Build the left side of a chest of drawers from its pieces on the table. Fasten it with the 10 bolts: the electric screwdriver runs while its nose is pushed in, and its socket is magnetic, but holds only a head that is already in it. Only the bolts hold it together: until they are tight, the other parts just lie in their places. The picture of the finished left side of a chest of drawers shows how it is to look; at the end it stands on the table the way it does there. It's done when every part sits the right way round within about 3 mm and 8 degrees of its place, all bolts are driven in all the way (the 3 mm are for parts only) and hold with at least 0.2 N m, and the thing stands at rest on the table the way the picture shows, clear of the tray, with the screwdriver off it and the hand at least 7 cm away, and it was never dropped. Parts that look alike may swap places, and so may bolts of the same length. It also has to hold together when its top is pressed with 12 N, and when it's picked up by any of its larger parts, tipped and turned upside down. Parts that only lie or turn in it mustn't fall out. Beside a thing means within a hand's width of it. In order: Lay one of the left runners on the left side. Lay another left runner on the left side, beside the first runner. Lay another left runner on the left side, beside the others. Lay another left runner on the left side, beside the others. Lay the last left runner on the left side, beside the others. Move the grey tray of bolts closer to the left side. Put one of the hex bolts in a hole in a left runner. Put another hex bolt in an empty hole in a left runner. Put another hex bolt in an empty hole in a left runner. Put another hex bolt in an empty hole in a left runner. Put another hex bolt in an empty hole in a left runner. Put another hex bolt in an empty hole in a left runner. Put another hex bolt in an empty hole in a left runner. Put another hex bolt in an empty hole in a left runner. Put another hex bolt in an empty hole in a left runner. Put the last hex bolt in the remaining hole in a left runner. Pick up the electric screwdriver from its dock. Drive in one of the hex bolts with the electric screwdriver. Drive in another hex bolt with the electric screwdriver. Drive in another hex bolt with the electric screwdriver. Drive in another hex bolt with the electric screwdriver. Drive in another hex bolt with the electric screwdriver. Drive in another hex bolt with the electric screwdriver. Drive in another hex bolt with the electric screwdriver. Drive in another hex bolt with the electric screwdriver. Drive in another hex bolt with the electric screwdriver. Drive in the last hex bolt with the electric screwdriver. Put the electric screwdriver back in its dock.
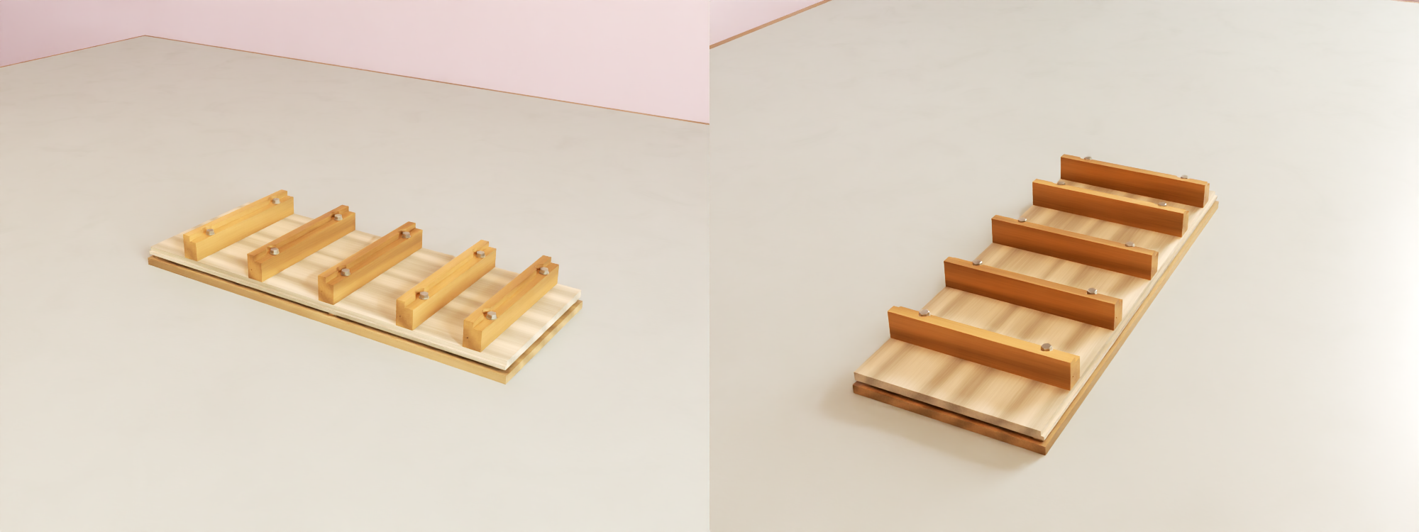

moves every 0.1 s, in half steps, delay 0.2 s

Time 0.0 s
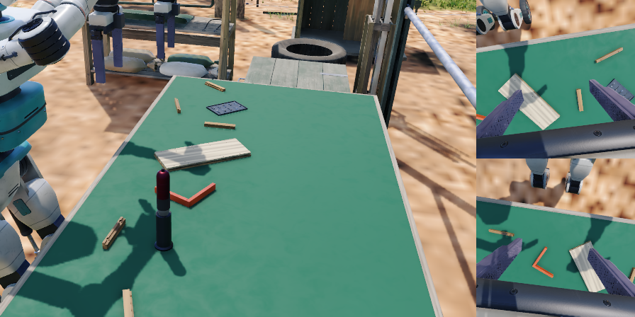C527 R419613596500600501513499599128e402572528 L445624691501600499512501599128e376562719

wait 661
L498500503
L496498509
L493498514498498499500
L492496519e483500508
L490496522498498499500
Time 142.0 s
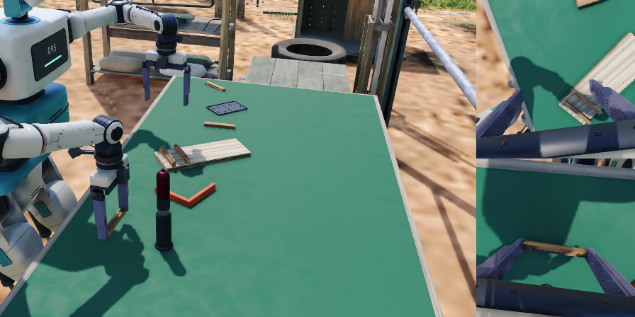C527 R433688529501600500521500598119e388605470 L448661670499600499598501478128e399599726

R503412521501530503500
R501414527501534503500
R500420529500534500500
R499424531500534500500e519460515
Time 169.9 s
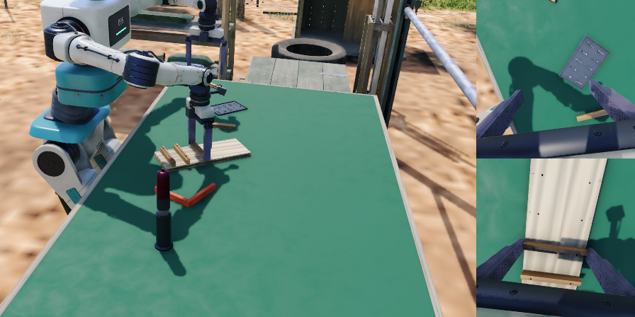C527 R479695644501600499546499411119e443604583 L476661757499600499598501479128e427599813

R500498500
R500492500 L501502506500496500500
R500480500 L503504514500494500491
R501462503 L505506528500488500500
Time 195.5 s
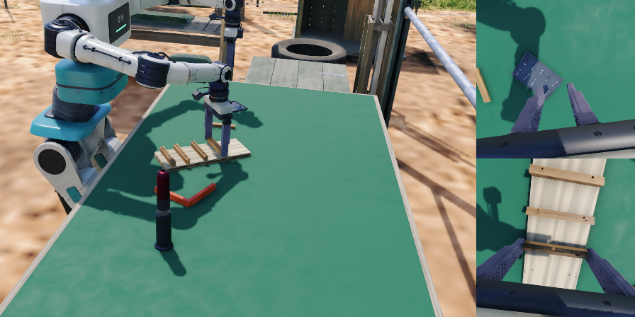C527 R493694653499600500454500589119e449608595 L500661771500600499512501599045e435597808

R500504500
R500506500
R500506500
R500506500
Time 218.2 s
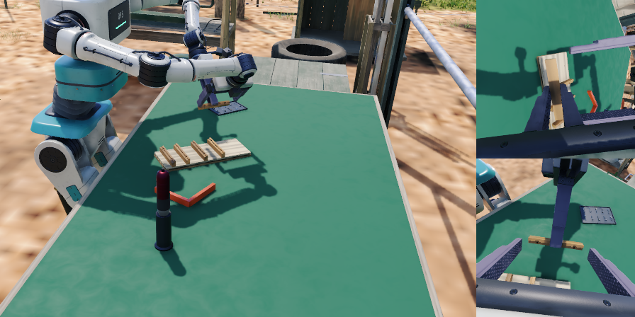C527 R491662679467571563588500547128e449609598 L489668684533571438534430437019e451592794

R489522519
R494514513
R497508508
hold
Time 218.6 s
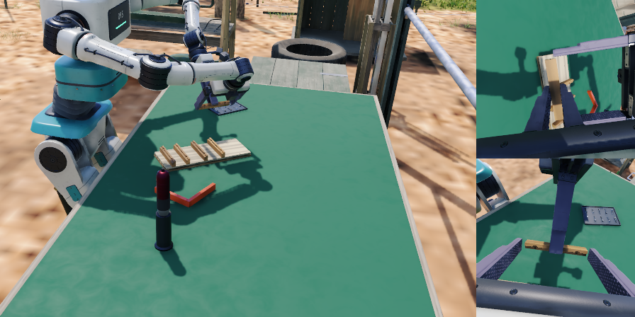C527 R489667684467571562588500547128e450611600 L489668684533571438534430437019e451592794

R500502500
R500500500500500500485
R500500500
hold
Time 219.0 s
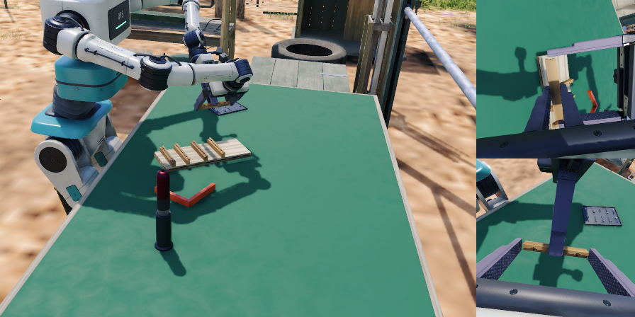C527 R489669685467571562588500547128e450612600 L489668684533571438534430437019e451592794

L500500500
L500500500500500500526
hold
R500500500500500500490
hold
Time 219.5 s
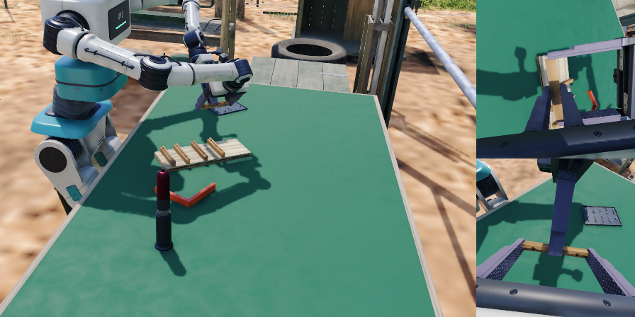C527 R489669685467571562588500547119e450612600 L489668684533571438534430437019e451592794

hold
hold
L500498500
L497494505
L492488512
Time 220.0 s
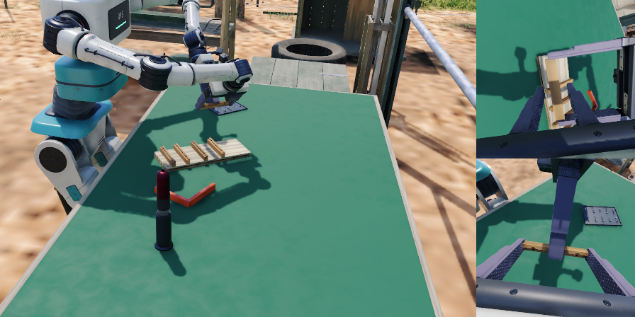C527 R489669685467571562588500547119e450612600 L489668684533571438534430437045e451592794

L487476523502500501500
L484464535503498502500
R501502498498502499500 L483456547507492504500
R504502498497506498500 L487454556512486508500
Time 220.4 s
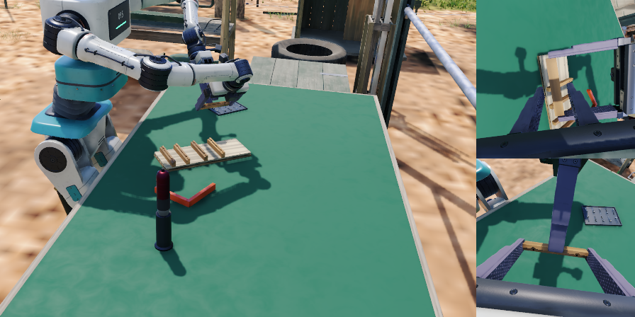C527 R489669685467571562588500547119e450612600 L487665687533572438534430437045e448590797

R509504494494512498500 L490458558515480510500
R510506492492516497500 L493464558518476512500
R514508490491522496500 L496468553519474515500
R517508485487528494500 L497472548519474515500
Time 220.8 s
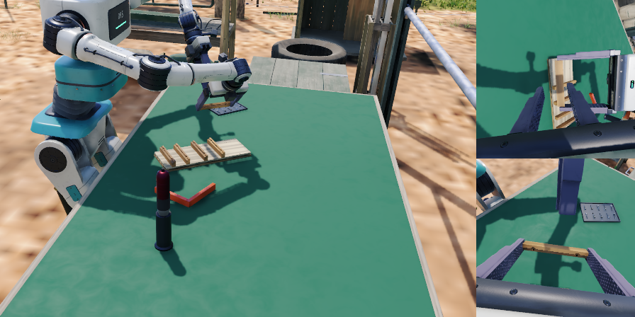C527 R490669685470573562591501542119e449611598 L484655699535577447544437436045e440582803

R518510481486530496500 L497474548519474518500
R518512481485532497500 L498474549518472519500e498462489
R517512482485532497500 L498474549517474518500
R517510482485532497500 L497474548517474518500
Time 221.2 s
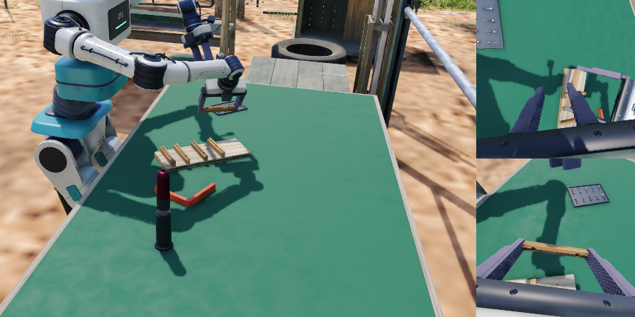C527 R493671681485579559597500523119e447608592 L483649710534588465563452439045e437576803

R517510482484532499500 L495474547515474520500
R516510480483532501500 L495472547514474519500
R516510480484532502500 L495472547513474521500
R518512481484532502500e508468510 L493472546512474522500
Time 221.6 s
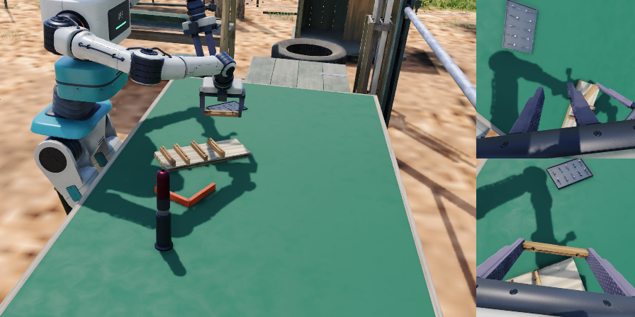C527 R497674677501586551600500498119e446603588 L482643721526595482580469449045e437570802

R516512480483532503500 L494474542510474521500e498480492
R513510480485532504500 L494476537508478517500
R513510480484532506500 L496480531506482516500
R513512480484532506500 L497484527504484515500
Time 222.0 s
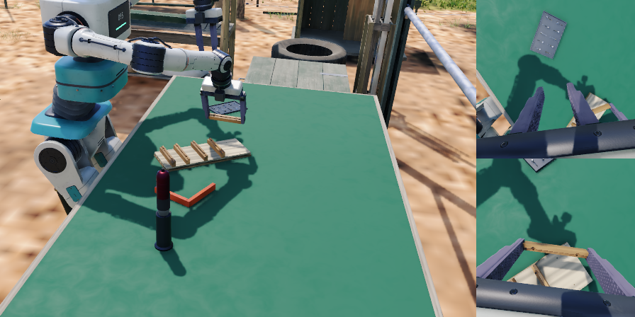C527 R500676673511592539596500474119e447596590 L480637731512599494593486465045e436566800

R513510480486532507500 L498486521505486511500
R512510479486532507500 L499488516504490508500
R511510481487532508500 L499492512501494506500
R511510481487532508500 L500496507501496503500
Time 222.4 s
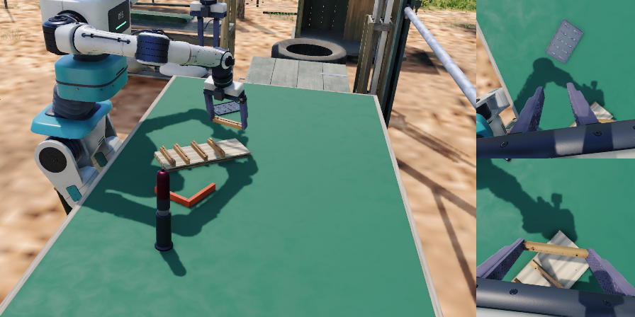C527 R503678668514596525587500451119e449592595 L480633737502600498597498476045e436565800

R509510479488532511500 L501498503502498501500
R508510481488530511500
R508514484489530509500
R507518486491528511500
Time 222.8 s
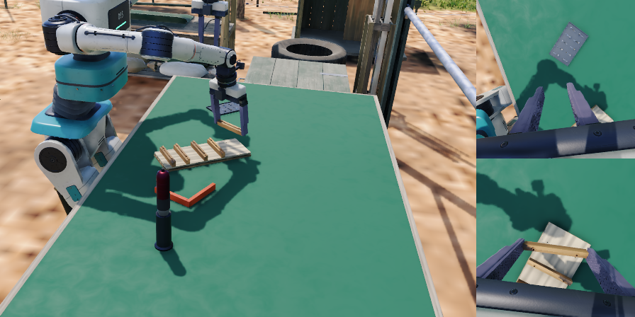C527 R505681664511599512572500430119e452591601 L479631739499600499598501480045e436564800

R504522486493524510500
R502526489494520508500
R502530494496516507500
R501530498497512505500
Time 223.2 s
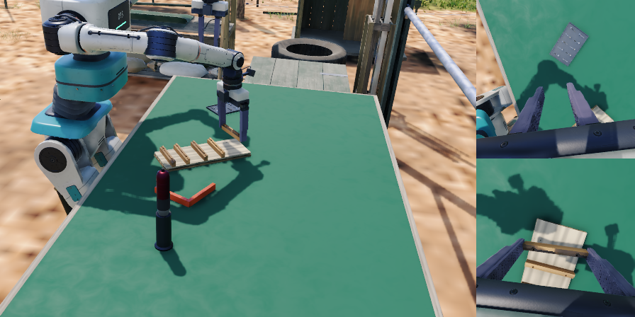C527 R507685660505600503555500417119e453594608 L479631739499600500598501480045e436564799

R500522500498508503500
R501514498
R501508498498502499500
R500502500
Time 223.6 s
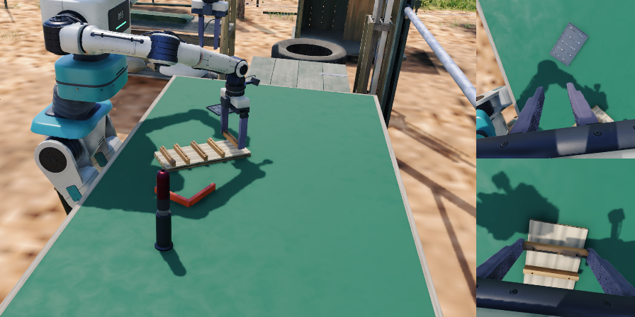C527 R507690659500600501547500412119e454598612 L479631739499600500598501480045e436564799

R499498502500500500500
hold
R501500498
hold
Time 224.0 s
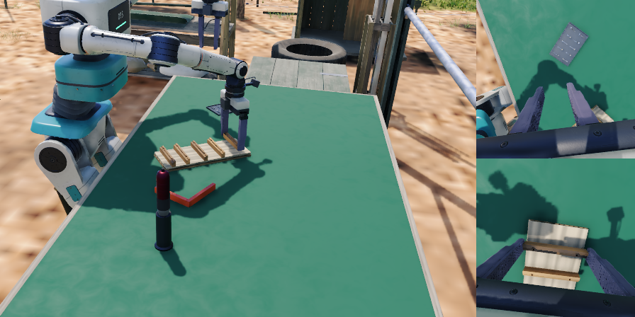C527 R507691659501600500546500411119e454598612 L479631739499600500598501480045e436564799

hold
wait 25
R500502500
R500506500
R502510501
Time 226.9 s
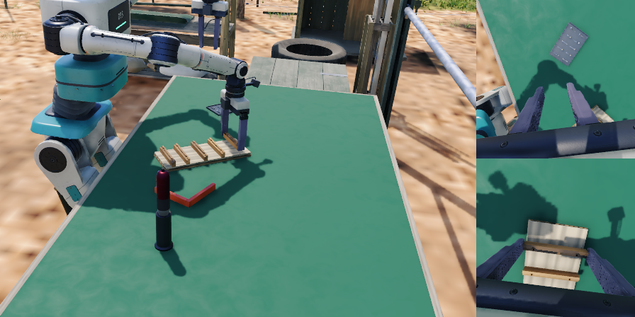C527 R507691659500600500546500411119e454598612 L479631739499600500598501480045e436564799

R502510501
R500510500
R500508500
R500506500
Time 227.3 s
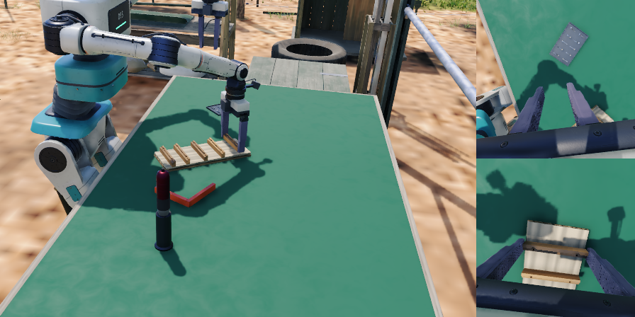C527 R507693659500600500546500411119e454600613 L479631739499600500598501480045e436564799

R500504500
R498504499
R498506499
R500506500501500498500
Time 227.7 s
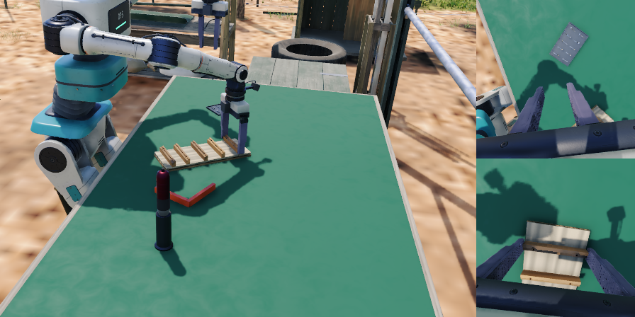C527 R507695659500600500546500411119e454600613 L479631739499600500598501480045e436564799

hold
R500506500500500500500
hold
hold
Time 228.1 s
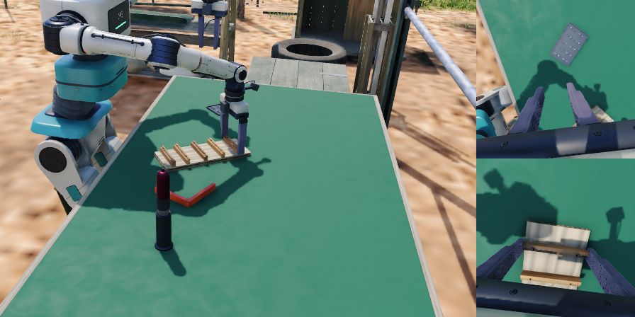C527 R507695659501600500546499411119e454600613 L479631739499600500598501480045e436564799

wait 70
R500506500500500500515
hold
hold
hold
R500500500
R500492500 L502506504500502500500
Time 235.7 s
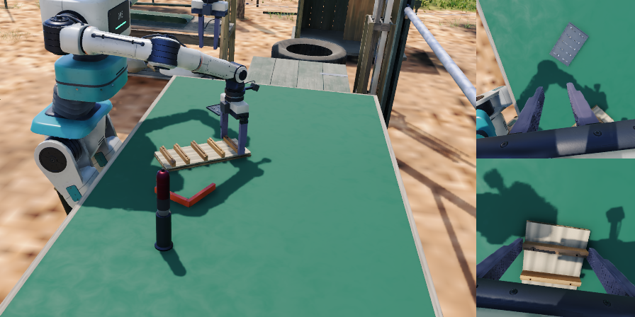C527 R507695659501600500546499411128e454601613 L479631739499600500598501480045e436564799

R501482498 L506514506500506500512
R498466499 L514528512500512500500
R493452496 L520542516500518500527
R485444480 L527562521500526500500e508522506
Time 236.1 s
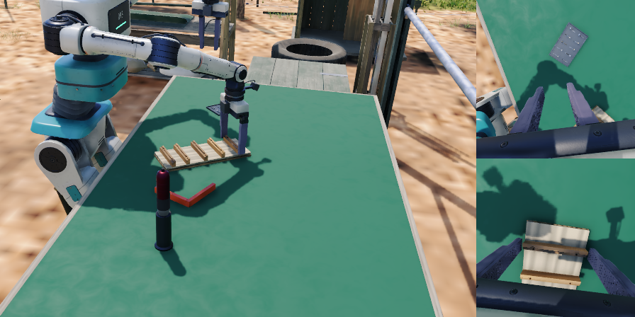C527 R507694659501600500546499411128e454600612 L480633739499600500597501478045e436565800

R471442461 L531576526500532500540
R457448442 L536584529500534500528
R449460429 L538586530500536500522
R443470423 L538586530498538499500e516532498
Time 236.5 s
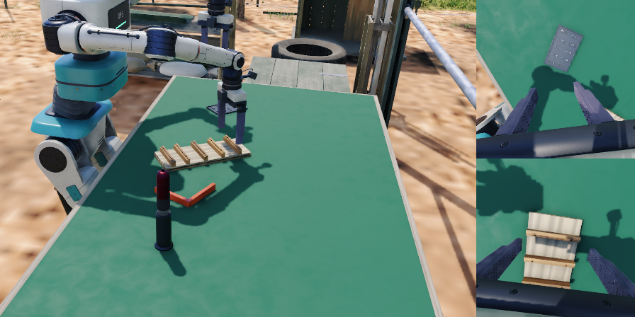C527 R503682655502600500546499411128e452591604 L486646744499600500591501459081e438571801

R439478423 L537586527499536497512
R438480420 L534586525499534497500e517544497
R441480419 L529584522501530498507
R442478421 L524576518501524498500
